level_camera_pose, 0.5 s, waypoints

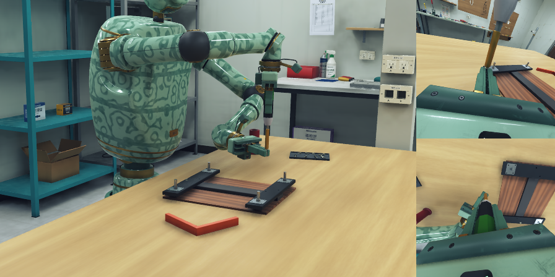R 195 273 1842, -1 100 0, -11 0 -99, 30. L 189 417 1850, 62 8 -78, -78 0 -62, 3. Base. Camera 502, 0 20 98, 100 -2 0
R549568711499600500489500401030 L547604712562508422422500438003 B500500500

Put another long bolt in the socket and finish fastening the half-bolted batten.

R549571711499600500489500401000 L547604712562507422422500438003
